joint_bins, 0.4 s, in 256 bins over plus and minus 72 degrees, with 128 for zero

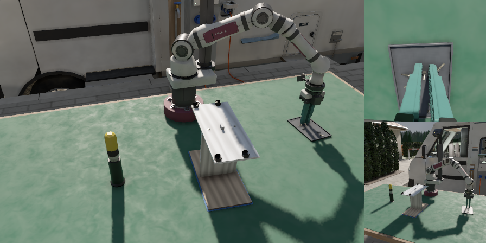R joints -64 58 74 -15 57 50, 221 447 16, 0 0 -100, 3 100 0, 10. Camera 1079 -308 745, -78 22 -58, 27 96 0

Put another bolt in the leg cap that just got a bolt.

128 128 128 128 128 128 1
